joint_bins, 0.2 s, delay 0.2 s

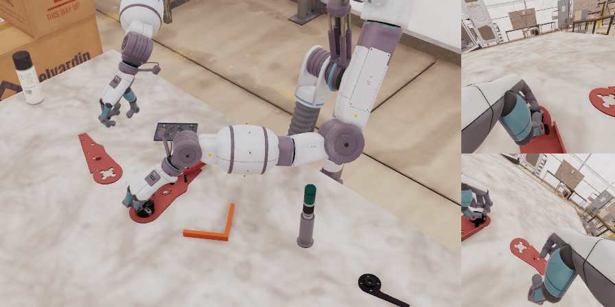R joints 60 70 -73 114 34 -54 64, 619 -363 884, 0 0 -100, 100 -7 0, 26, tips 24 26 133, 25 91 135, 8 54 93. L joints 43 10 -43 81 14 -57 50, 756 -104 790, 2 -35 -93, -100 0 -3, 0, tips 24 -45 133, 27 -72 136, 9 -56 79. Torso joints 544. Base. Camera 1337 900 1970, -52 -54 -66, -70 71 -3

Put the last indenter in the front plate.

128 128 128 128 128 128 128 56 128 128 128 128 128 128 128 128 128 128 128 128 128 128 129 128 1 128 128 128 128 128 128 128 128 128 128 128 128 128
